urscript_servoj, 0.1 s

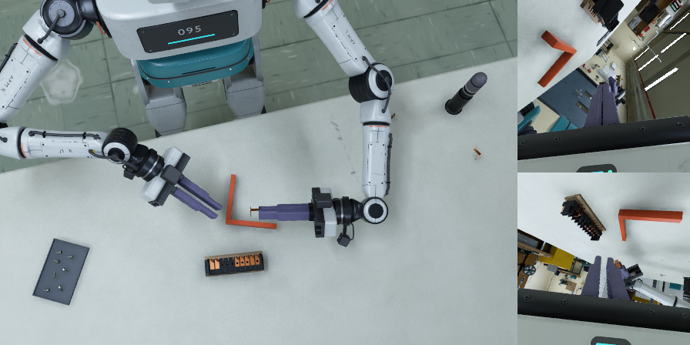R joints 61 54 -79 131 34 -43 34, 471 -35 147, 58 62 -53, -78 61 -14, 12. L joints 51 32 -60 53 148 -86 39, 498 79 123, -21 -98 -4, 77 -19 61, 0. Torso joints 310. Base. Camera 727 7 1278, -27 7 -96, 22 97 1
servoj([1.0702, 0.9402, -1.3727, 2.2840, 0.5860, -0.7492, 0.5960]) # right
rq_move(231) # right
servoj([0.8956, 0.5628, -1.0385, 0.9269, 2.5895, -1.5030, 0.6884]) # left
rq_move(255) # left
set_torso([0.310])
set_base([0.000, 0.000, 0.0000])

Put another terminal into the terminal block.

servoj([1.0867, 0.9250, -1.4375, 2.2585, 0.5006, -0.6090, 0.3961]) # right
servoj([0.8803, 0.5525, -0.9919, 0.9253, 2.5524, -1.5143, 0.7094]) # left
set_torso([0.309])
set_base([0.000, 0.000, -0.0001])
